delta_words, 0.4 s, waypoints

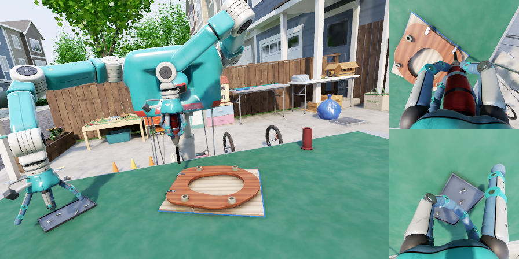R -469 335 536, 2 100 1, -58 1 81, 0, tips 0 -5 110, 84 0 118, 0 6 110, -75 0 122. L -95 191 716, -2 100 1, -93 -2 37, 28, tips 0 24 122, 17 0 122, 0 -18 123, -24 0 122. Base. Camera 382, -3 25 97, 99 12 0

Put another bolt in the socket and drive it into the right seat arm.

R right 27 up 30 away 10 tipaway 2 cw 4 tipright 7t500504497i501500500m500493495r500500500 L right 1 up 11 near 17 tipaway 3 ccw 23 tipleft 7 close 15t500471482i465505474m501536472r542504467 B500500500
